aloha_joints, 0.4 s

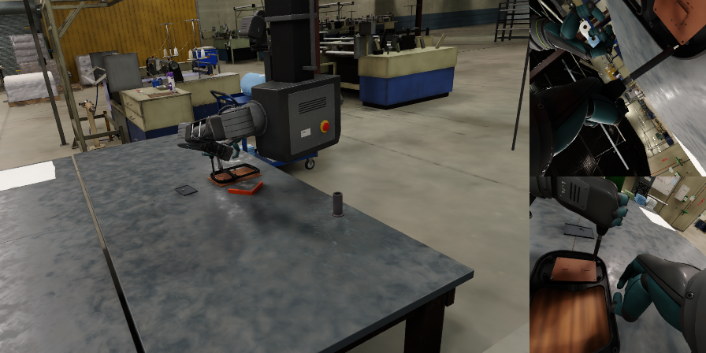R joints 55 23 -47 49 79 -63 -39, 681 -176 74, -13 11 -98, 66 76 0, 2, tips 17 35 107, 18 60 108, 6 43 74, -10 40 66. L joints 76 7 -114 69 -18 -61 32, 724 -9 167, 87 48 -5, -48 88 3, 0, tips 35 -64 103, 20 -38 68, 5 -37 67, -10 -34 61. Torso joints 343. Base. Camera -1027 1067 772, 71 -61 -36, -67 -73 -8
[1.328, 0.114, -1.995, 1.200, -0.318, -1.063, 0.556, 0.00, 0.035, -0.064, 0.103, 0.020, -0.038, 0.068, 0.005, -0.037, 0.067, -0.010, -0.034, 0.061, 0.964, 0.401, -0.822, 0.862, 1.385, -1.099, -0.676, 0.02, 0.017, 0.035, 0.107, 0.018, 0.060, 0.108, 0.006, 0.043, 0.074, -0.010, 0.040, 0.066, 0.343, 0.000, 0.000, 0.000]

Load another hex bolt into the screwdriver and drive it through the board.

[1.317, 0.107, -1.995, 1.182, -0.324, -1.055, 0.564, 0.00, 0.034, -0.065, 0.103, 0.022, -0.047, 0.058, 0.005, -0.047, 0.059, -0.010, -0.042, 0.055, 0.965, 0.400, -0.822, 0.860, 1.385, -1.099, -0.677, 0.02, 0.017, 0.035, 0.107, 0.018, 0.059, 0.108, 0.006, 0.044, 0.074, -0.010, 0.040, 0.066, 0.344, 0.000, 0.000, 0.000]
